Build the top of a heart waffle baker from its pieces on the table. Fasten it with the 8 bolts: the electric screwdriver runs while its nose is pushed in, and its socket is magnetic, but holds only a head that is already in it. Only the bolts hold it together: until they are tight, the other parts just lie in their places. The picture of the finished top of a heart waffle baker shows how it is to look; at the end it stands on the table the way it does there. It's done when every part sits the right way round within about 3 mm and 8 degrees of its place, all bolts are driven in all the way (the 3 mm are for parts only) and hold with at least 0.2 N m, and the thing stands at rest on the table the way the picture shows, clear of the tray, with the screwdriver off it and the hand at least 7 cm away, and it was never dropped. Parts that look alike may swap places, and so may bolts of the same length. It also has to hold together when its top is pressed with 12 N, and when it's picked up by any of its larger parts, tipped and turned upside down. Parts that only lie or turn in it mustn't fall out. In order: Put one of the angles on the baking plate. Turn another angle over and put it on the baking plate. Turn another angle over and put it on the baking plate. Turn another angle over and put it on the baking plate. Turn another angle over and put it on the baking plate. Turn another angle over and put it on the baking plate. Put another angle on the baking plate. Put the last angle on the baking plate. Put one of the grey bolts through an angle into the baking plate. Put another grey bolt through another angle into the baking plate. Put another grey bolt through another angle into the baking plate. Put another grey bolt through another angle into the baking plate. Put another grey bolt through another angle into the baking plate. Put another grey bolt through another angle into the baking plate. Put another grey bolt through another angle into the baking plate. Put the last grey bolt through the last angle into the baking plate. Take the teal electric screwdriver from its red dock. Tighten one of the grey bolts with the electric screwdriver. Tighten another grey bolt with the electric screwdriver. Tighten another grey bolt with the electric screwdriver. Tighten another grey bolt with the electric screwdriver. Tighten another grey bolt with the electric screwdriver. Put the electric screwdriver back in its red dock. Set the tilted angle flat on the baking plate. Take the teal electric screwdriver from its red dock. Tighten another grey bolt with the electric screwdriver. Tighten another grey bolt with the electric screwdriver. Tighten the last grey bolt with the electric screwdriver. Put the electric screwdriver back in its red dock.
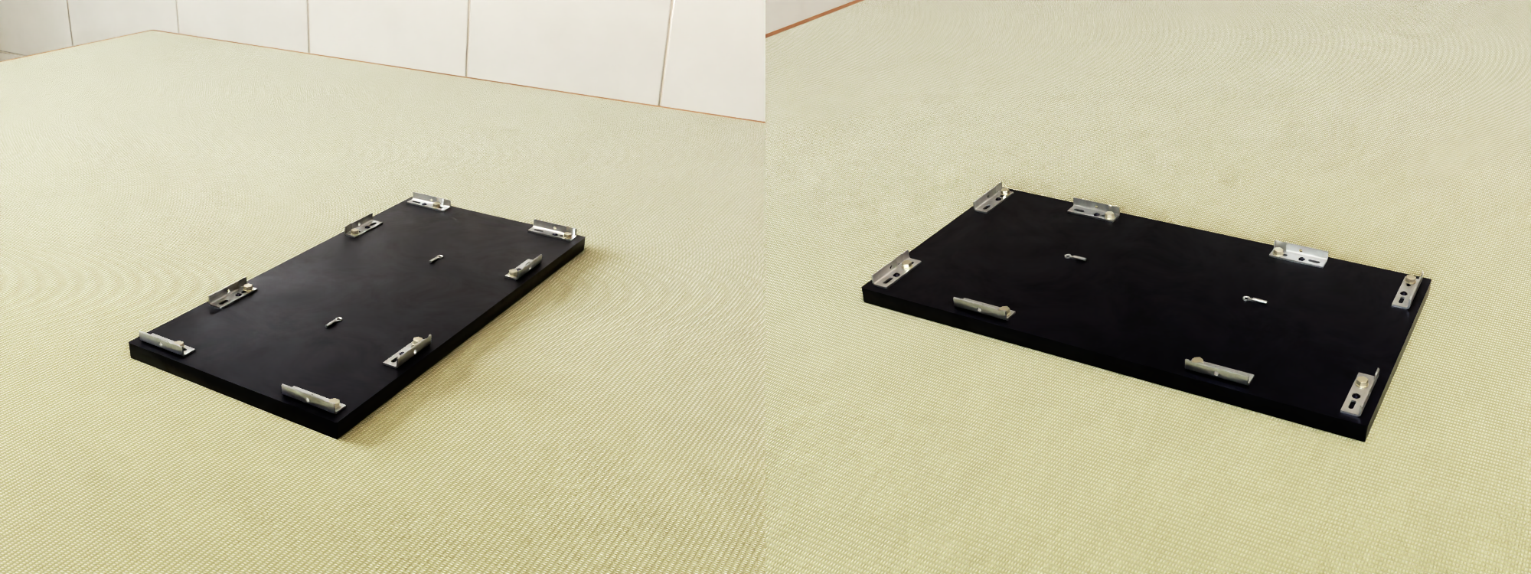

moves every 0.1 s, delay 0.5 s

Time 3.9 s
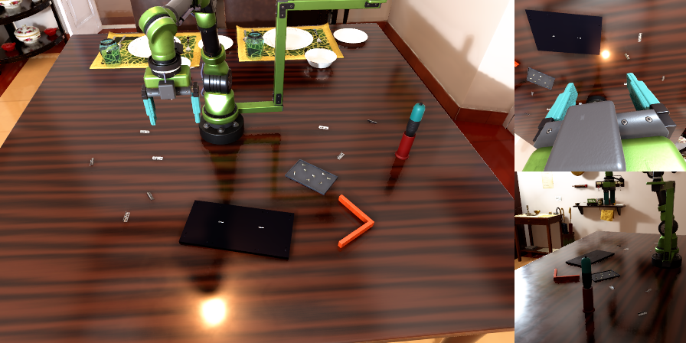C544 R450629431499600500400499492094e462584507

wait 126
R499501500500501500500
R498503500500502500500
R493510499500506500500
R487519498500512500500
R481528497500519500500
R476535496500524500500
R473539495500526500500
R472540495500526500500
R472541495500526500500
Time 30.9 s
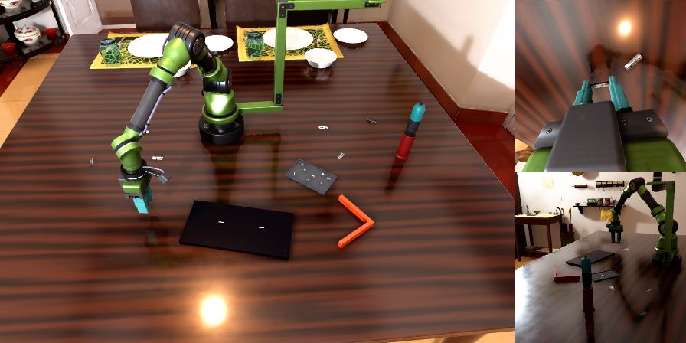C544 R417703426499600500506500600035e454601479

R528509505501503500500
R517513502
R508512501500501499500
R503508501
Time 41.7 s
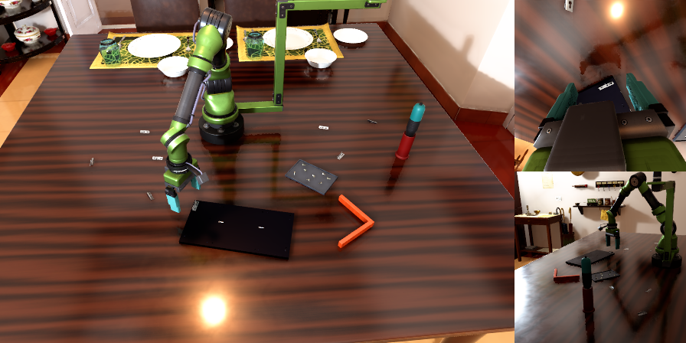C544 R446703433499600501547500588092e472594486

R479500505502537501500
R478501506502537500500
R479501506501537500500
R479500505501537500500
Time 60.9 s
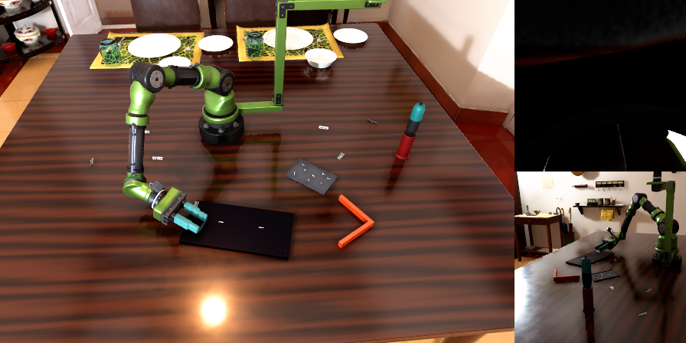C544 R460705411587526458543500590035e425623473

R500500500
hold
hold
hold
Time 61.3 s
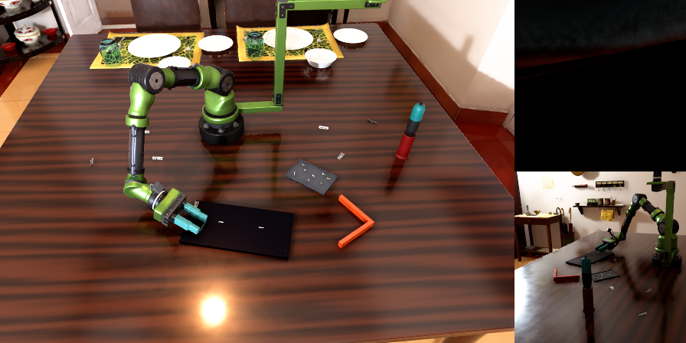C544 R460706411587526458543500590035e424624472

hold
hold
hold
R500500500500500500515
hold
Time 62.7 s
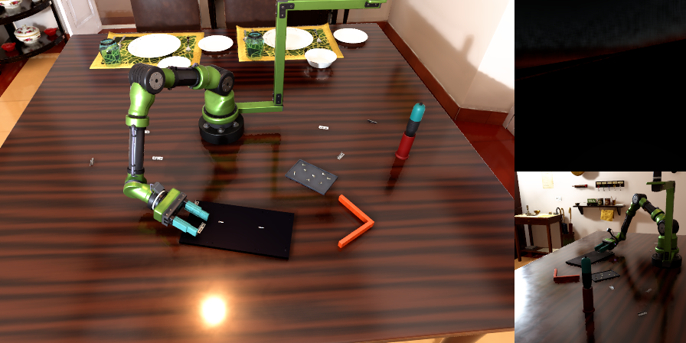C544 R460706411587526458543500590050e424624472

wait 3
R500498500
R500495500
R501491500501500502504
R501487500502500504500
R501490499505500510500
R501499499509500519500
R502505500513500526500
R501508501515500531500
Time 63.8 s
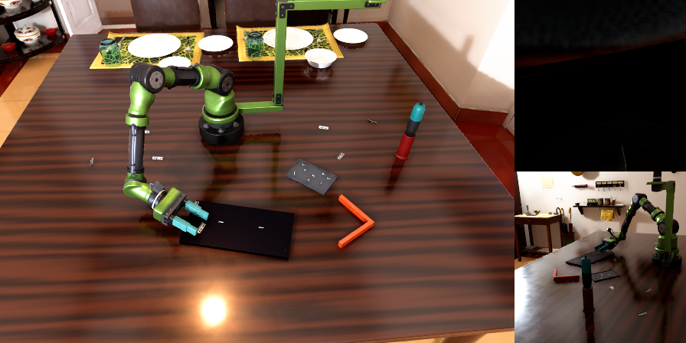C544 R460705411587526458543500590050e425623473

R500508500516500533500
R499507500517500534500
R498505500516500534500
R497503500516500533500
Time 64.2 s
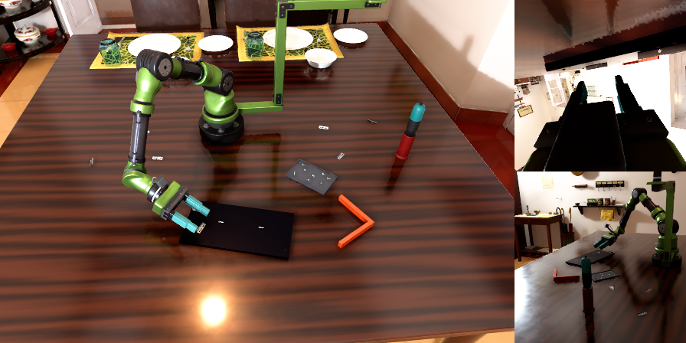C544 R460701411581544461543500590054e433614474

R497502500514500529500
R498501501511500524500
R499502501508501516500
R500503500504501508500
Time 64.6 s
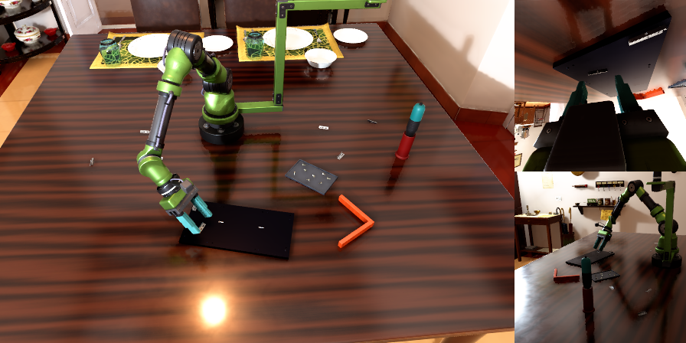C544 R460705411549584477543499590054e455603475

R500503500
hold
hold
hold
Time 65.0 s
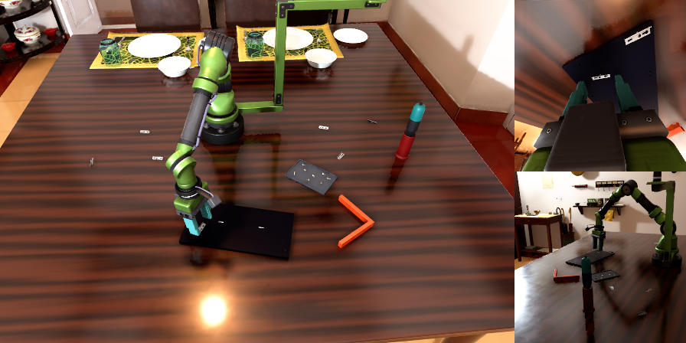C544 R459705411511599494543500590054e476605474

hold
hold
hold
hold
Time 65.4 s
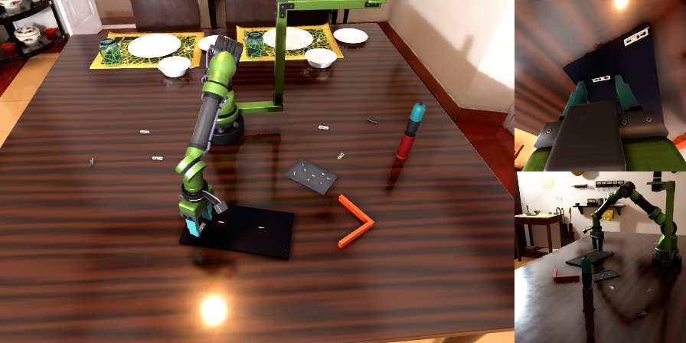C544 R459706411500600500544500590054e479607473

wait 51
R500501500500500501492
R499502501500499501500
R498504502500498500500
R498505502
R499505502500499500500
R500505501
R500505500
R500504500
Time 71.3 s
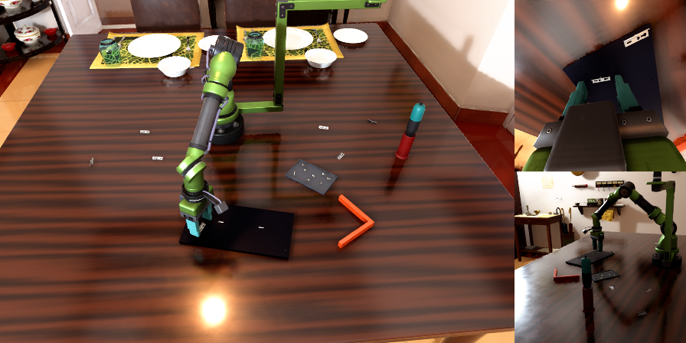C544 R459707411499600500543501590054e479607473

R500503500
R500502500
R499502500
R500502499
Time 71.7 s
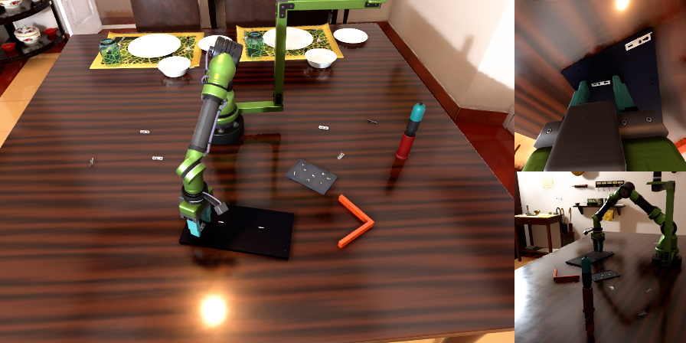C544 R458709411499600500542501591046e479607472

R500502499
R500500500
R500500500500500500500
hold
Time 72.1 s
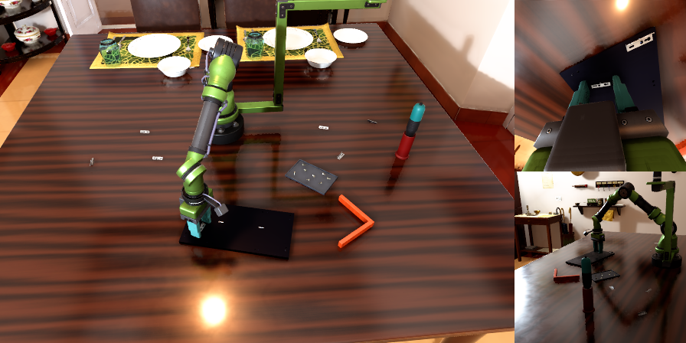C544 R458710411500600500542500591046e479608472

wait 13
R500500500500500500476
hold
hold
hold
hold
hold
hold
hold
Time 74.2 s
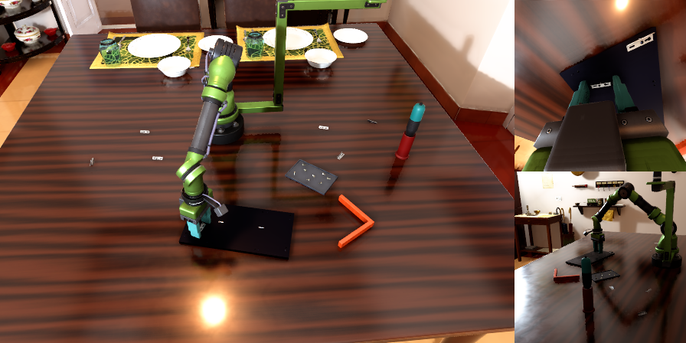C544 R458710411500600500542500591046e479608472

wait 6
R500497500
R499493499500499500500
R496487497500497500500
R491484494500494500500
R483488491500490500500
R477495489500486500500
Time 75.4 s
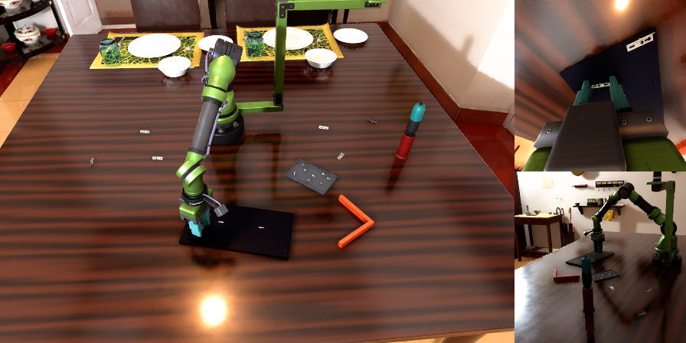C544 R458710411500600500542500591035e479608472

R478505488500487500500
R484513490500490500500
R492512495
R497507499
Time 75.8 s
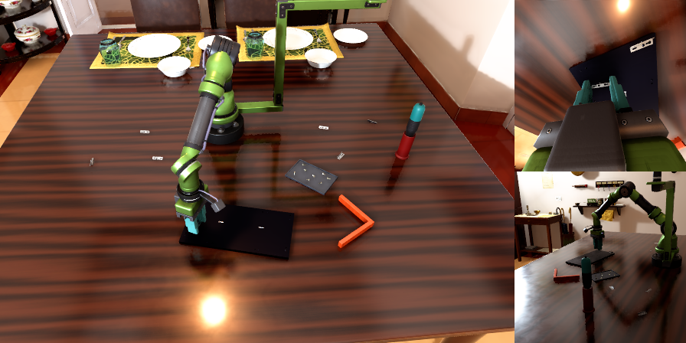C544 R455705409500600500535500594035e477607473

R500503500500499500500
hold
hold
hold
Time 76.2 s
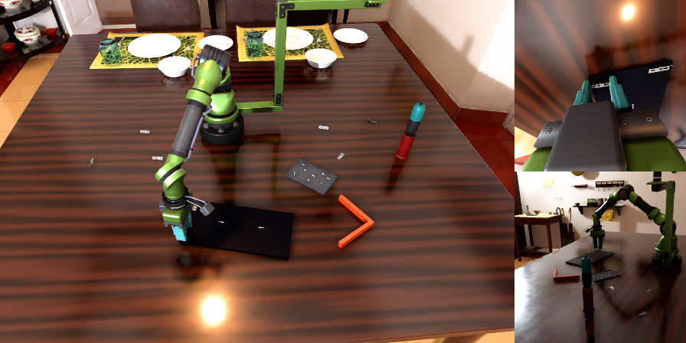C544 R447707405500600501518500598035e471611468

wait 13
R500501501
R501502502
R501503501
R500503500
R500502500
R500502500
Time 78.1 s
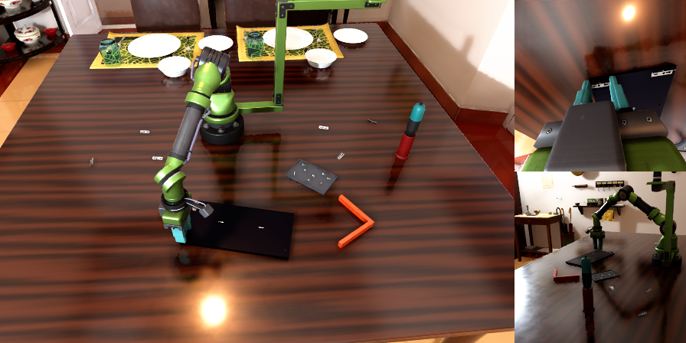C544 R447709405500600500517500598035e471612467

R500502500
R500502500
R500502500
hold
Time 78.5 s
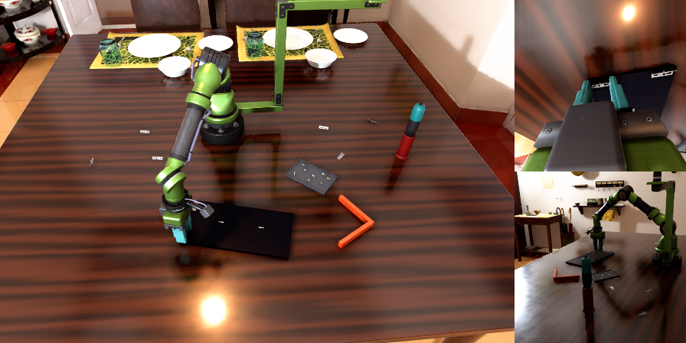C544 R447710405500600500517500598035e471612467

hold
R500501500
hold
hold
R500502500
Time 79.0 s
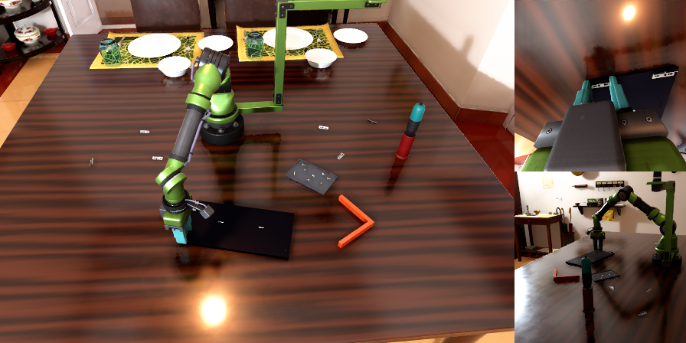C544 R447710405500600500517500598035e471612467

hold
hold
hold
hold
hold
hold
hold
R500501500500500500514
R500501500500500500510
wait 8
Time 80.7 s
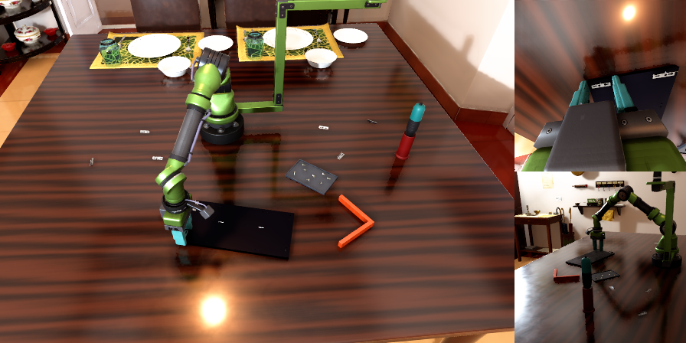C544 R447710405500600500517500598045e471612467

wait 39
R500499501
R499496501500500500540
R498488502500499500540
R496480505500497501540
R490482514500491501540
R482488524500485501540
R476494533500480501528
R474499539500476502500
R474501542500474502500
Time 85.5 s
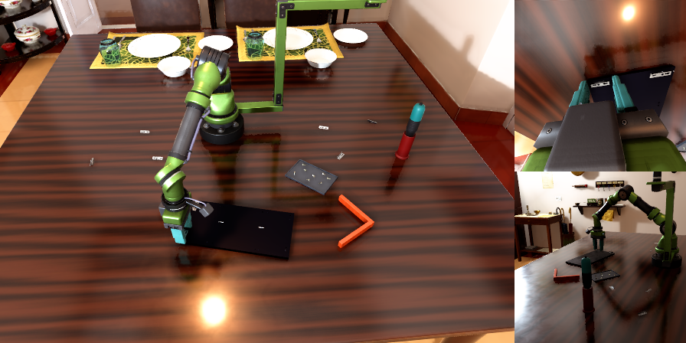C544 R447708406500600500517500599045e470611468

R474501545500474502500
R474500546500474502500
R476500546500474502500
R478501547500474502500
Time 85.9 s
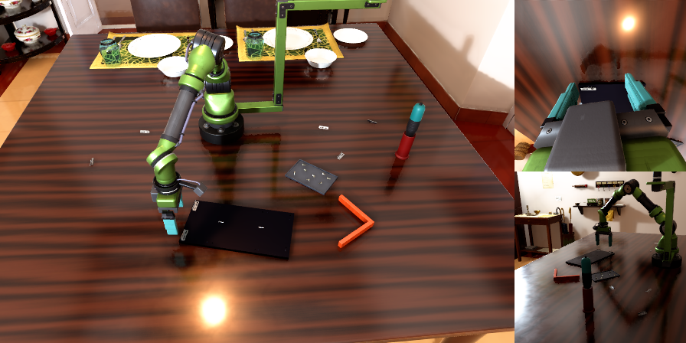C544 R439702416498600500495500600094e467602476

R481501548499473502500
R482500549499473501500
R482500549499474501500
R484500549499474501500
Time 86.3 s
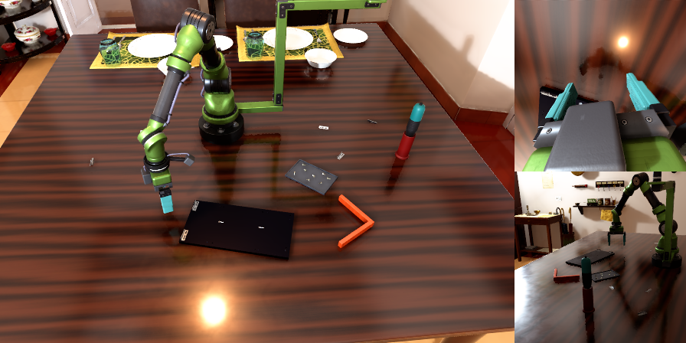C544 R428703436496600498456500590094e460593487

R488499549499474501500
R491499547499475501500
R493501545499476501500
R495505537500480501500
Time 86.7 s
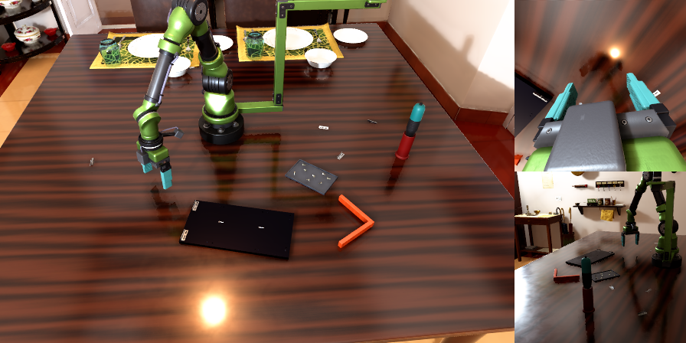C544 R419703457495600494424500565094e454587501

R497508526500486500500
R498509515500492500500
R499508506
R499505501500499500500
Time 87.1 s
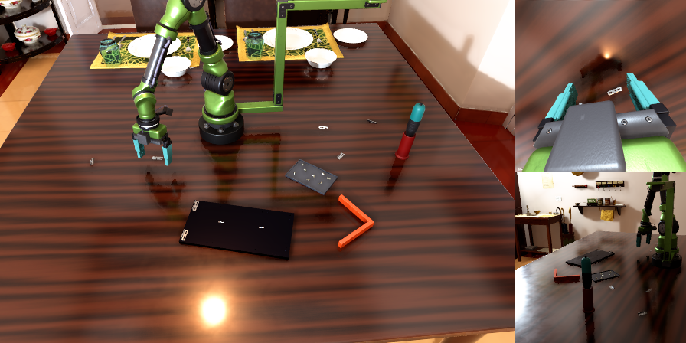C544 R413702479497599489405500531094e452584514

hold
hold
hold
hold
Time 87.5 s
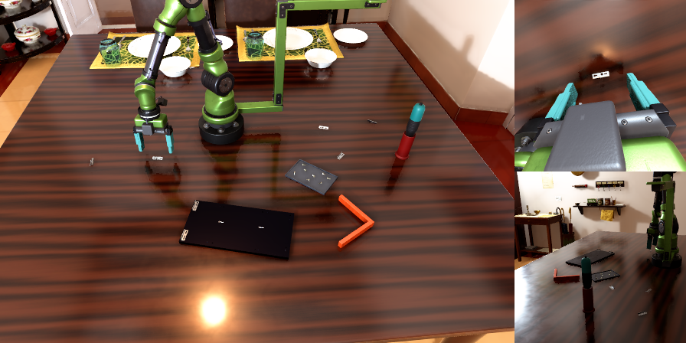C544 R412705491499599488400500510094e450583518

hold
hold
hold
hold
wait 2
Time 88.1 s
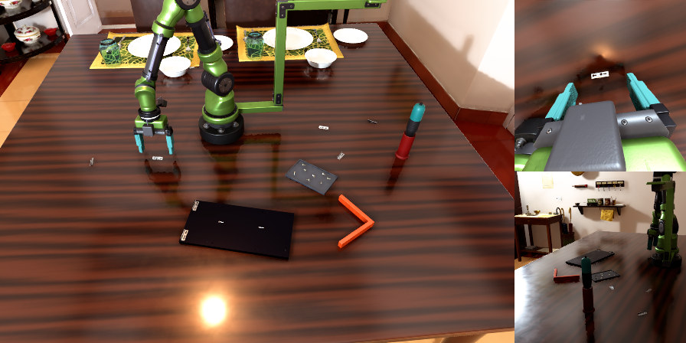C544 R411707492499599488400500508094e449584517

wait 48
R500501500500500500460
R500502500500500500460
R500503500500500500460
R500504501
R500505501500500500466
R500505500
R500504500e498502493
R500504500
R500504500
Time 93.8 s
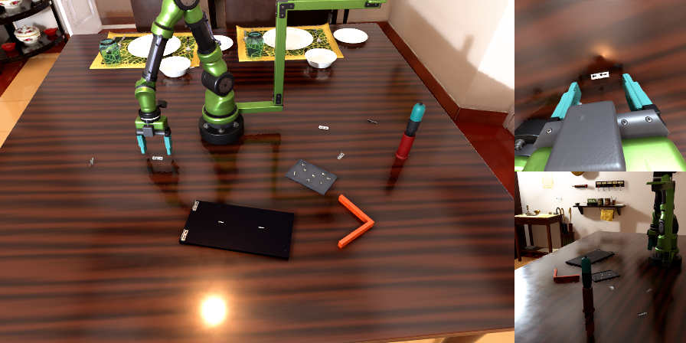C544 R411708492499599488400500508073e448584516

R500505501
R500505500
R500503500
R499502500
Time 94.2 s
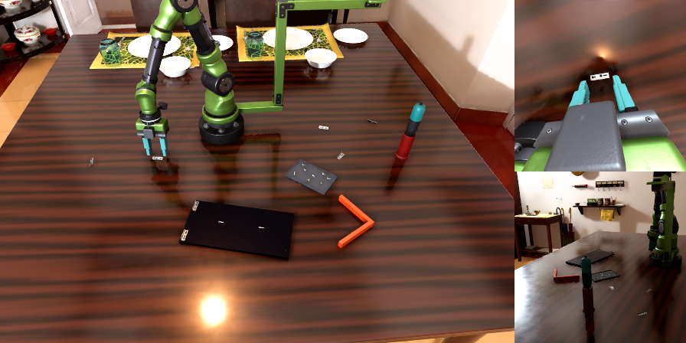C544 R412710492499599488400500508046e447585514

R500502500
R500502500
hold
R500501500
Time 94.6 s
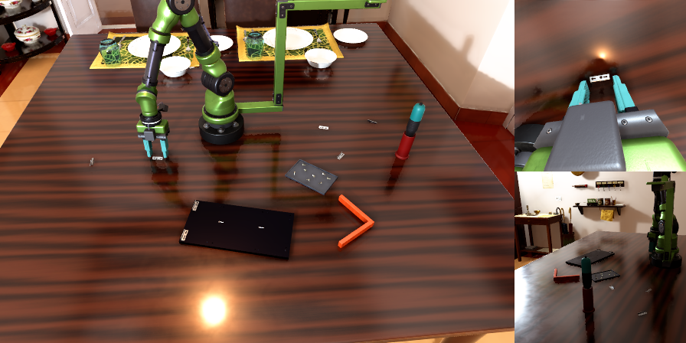C544 R411712492499599488400500508046e445586513

R500502500
R500503500
R500500500
hold
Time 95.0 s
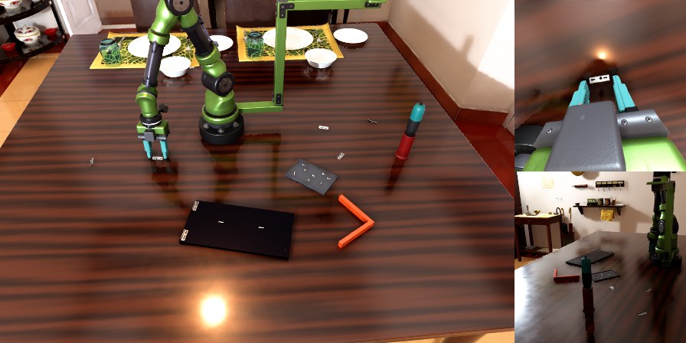C544 R411713492499599488400500508046e444586512

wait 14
R500500500500500500476
hold
hold
hold
hold
hold
hold
hold
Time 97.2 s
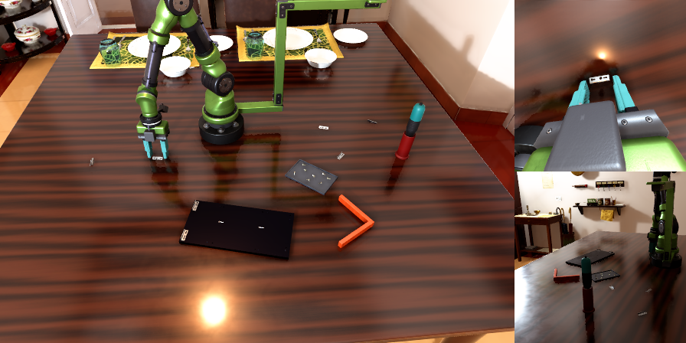C544 R411713492499599488400500508046e444586512

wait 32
R500497500
R501494500
R503486498501497500500
R508479495503494500500
R518480489507488500500
R527486483511481501500
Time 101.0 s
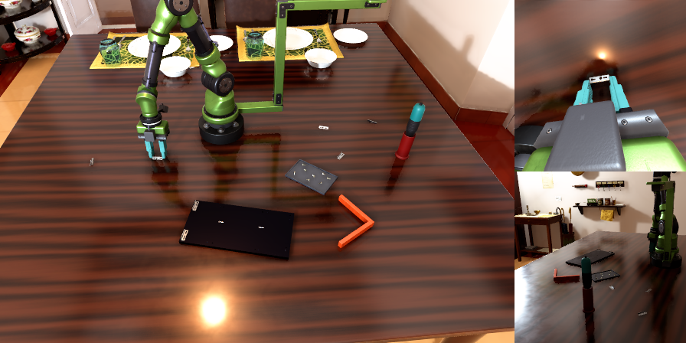C544 R411712492499599488400500508035e444586512

R535492479514475502500
R540497477515471503500
R541500475516470505500
R540501474515470507500
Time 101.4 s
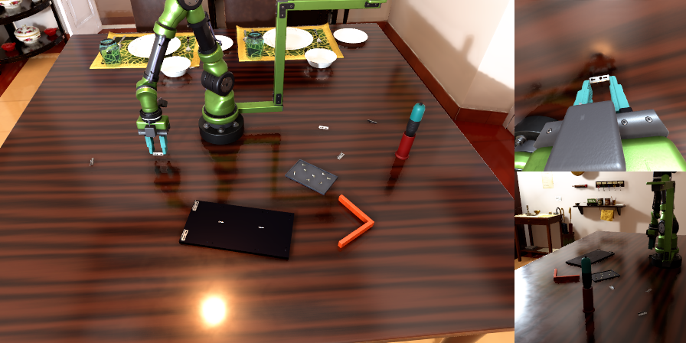C544 R413707491499599490400500503035e451584516

R540500473514469509500
R539499472512469510500
R538499471511470512500
R537499470510470513500
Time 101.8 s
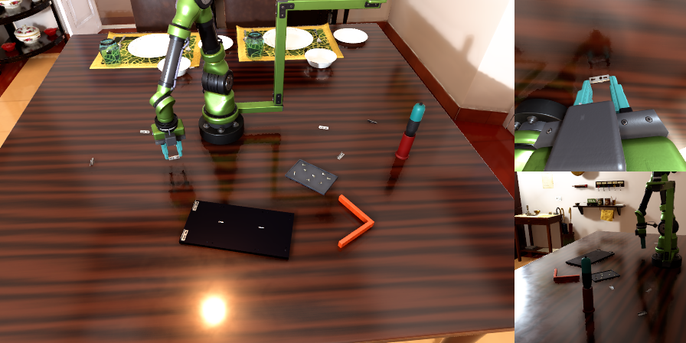C544 R430702480494599512408499462035e458583514

R537498469508470514500
R537498469506469515500
R538497467504469516500
R539497465502470516500
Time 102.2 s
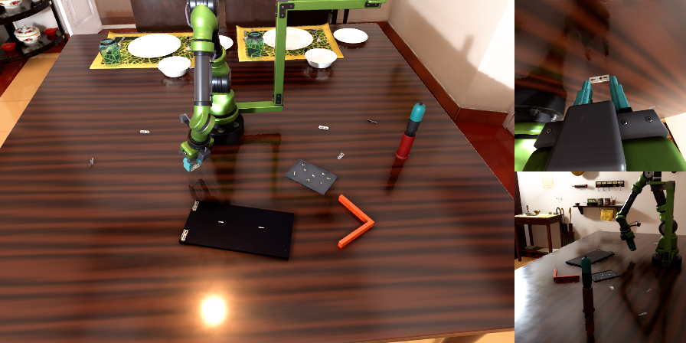C544 R448702468470592524436499423035e464586502

R539497464500470517500
R540497464498469517500
R541497464497469516500
R542497464495469516500
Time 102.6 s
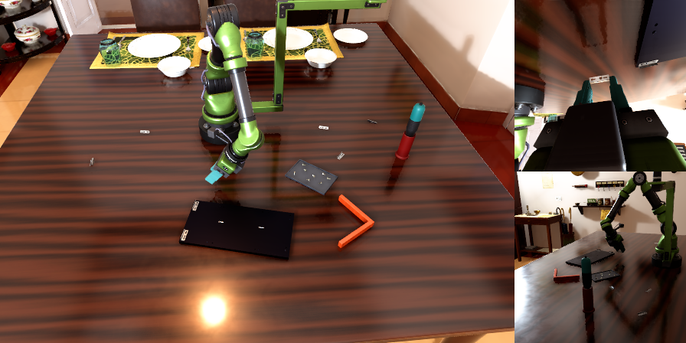C544 R465701454440579513478500402035e477593490

R543496463492469515500
R544496463491469514500
R541496466490471512500
R537497471490475509500
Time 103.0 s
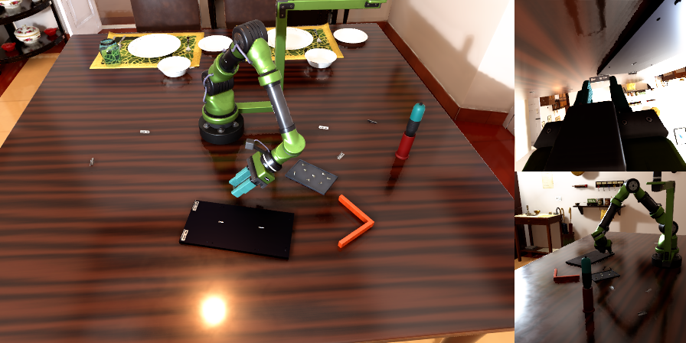C544 R480700440424563485519499402035e494602485

R528501479493482506500
R516505488496488504500
R506511494497494502500
R502517498
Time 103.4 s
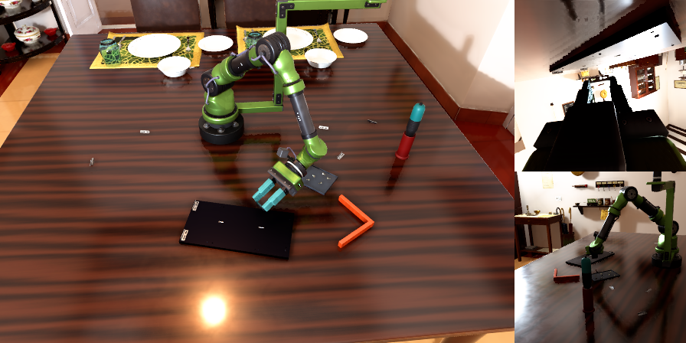C544 R500698424428541444562500421035e510611487

R499514500
R498509500
hold
hold
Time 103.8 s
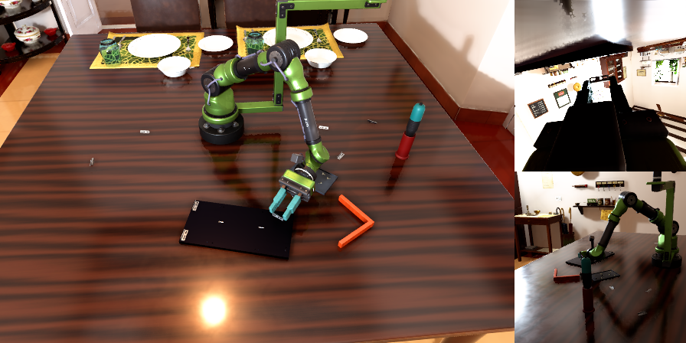C544 R513699414445526420583500444035e517617489

hold
hold
hold
R500501501
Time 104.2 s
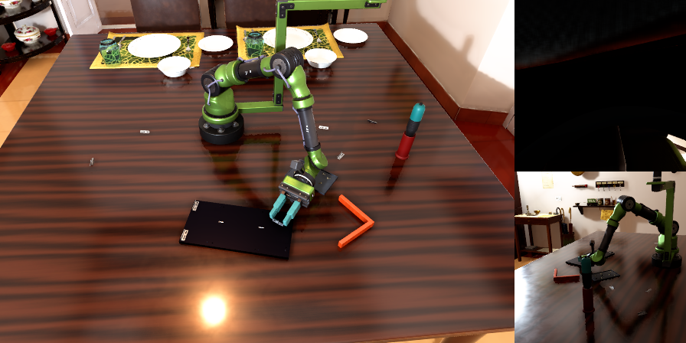C544 R513704414446525420583500444035e520621488

R500502501
R500503502
R500503501
R500503500
R500502499
R500502500
R500502500
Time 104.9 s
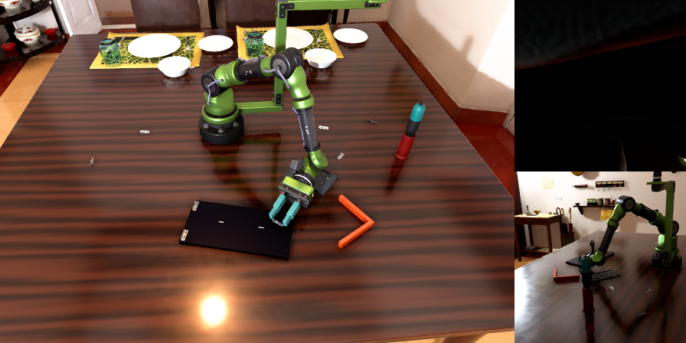C544 R513705414446525420583500444035e520622488

R500502500
R500503500
R500500500
hold
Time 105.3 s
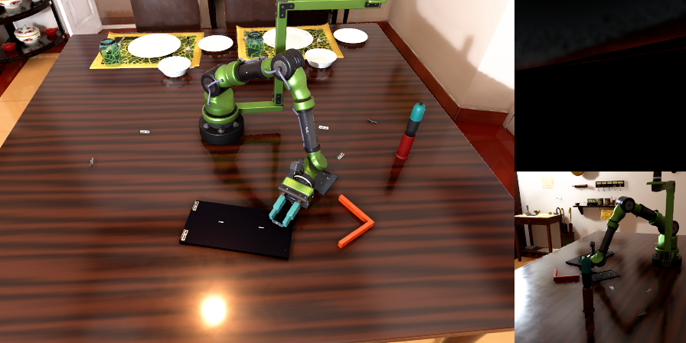C544 R513706414446525420583500444035e520623487

hold
hold
hold
hold
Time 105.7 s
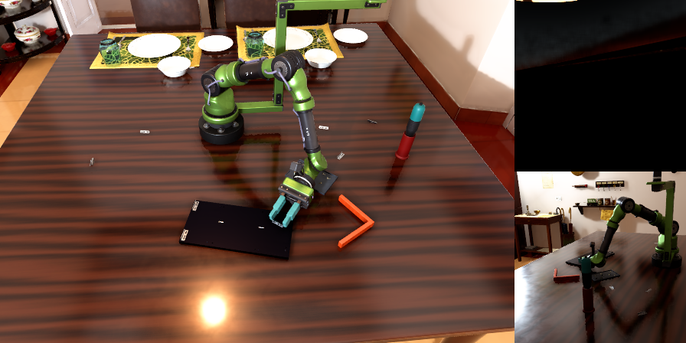C544 R513706414445525420583500444035e521623487

R500500500500500500515
hold
hold
hold
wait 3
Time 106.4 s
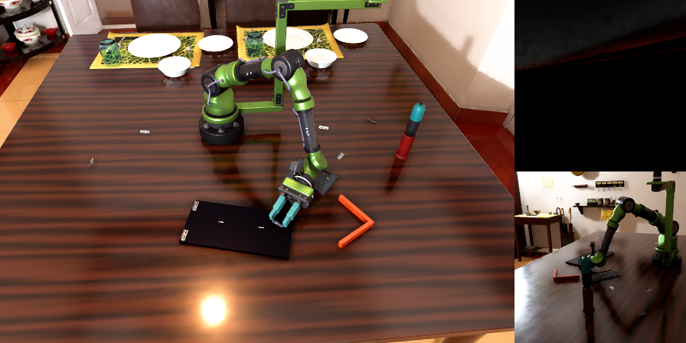C544 R513706414446525420583500444035e520623487

hold
hold
hold
hold
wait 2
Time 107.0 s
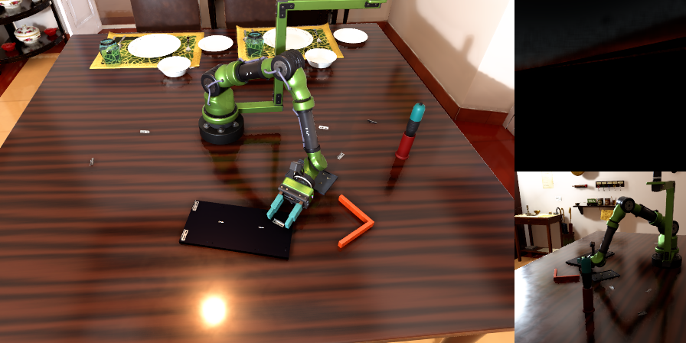C544 R513706414446525420583500444050e520623487

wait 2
R500498500
R500495500500500500504
R500490500502500499500
R500486500505500497500
R499490500510500493500
R499498499517500488500
R498504498524500484500
R499507499529500480500
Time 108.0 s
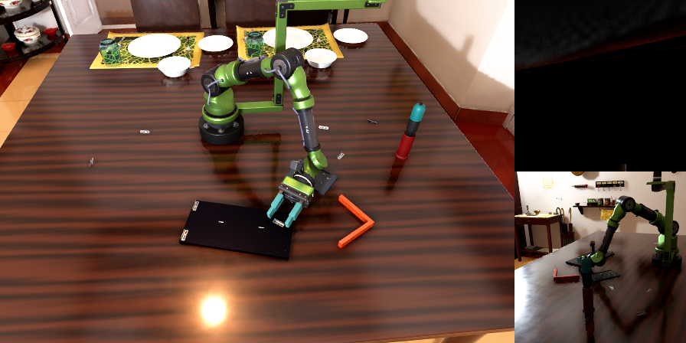C544 R513705414446526420583500444050e520622488

R500507500531500479500
R500506500531500478500
R501506500531500478500
R502504501530500479500
